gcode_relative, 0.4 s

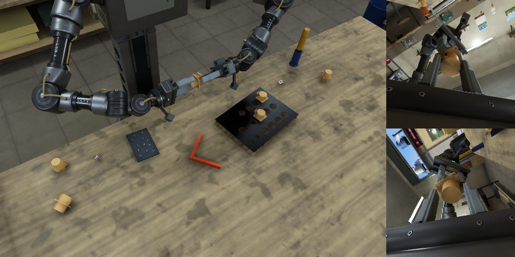R 478 -28 272, 0 100 0, -24 0 -97, 46. L 479 25 270, 1 -100 -2, 74 -1 68, 36. Base. Camera 1138 -460 1047, -49 34 -80, 54 84 3

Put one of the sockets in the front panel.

T1 G91 G1 X-0.1 Y-5.1 Z0.8 A0.0 B0.0 C0.0 S47.1
T2 G91 G1 X0.4 Y4.8 Z1.0 A0.0 B0.0 C0.0 S0.0
